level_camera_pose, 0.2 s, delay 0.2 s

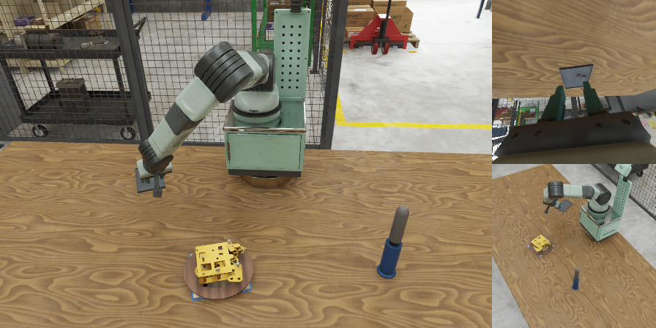R -320 712 975, -28 76 58, -91 -2 -41, 36. Camera 806, -2 57 82, 100 3 0
R420678494472576558409498459036

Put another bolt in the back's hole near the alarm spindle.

R410682510467571563412500453036
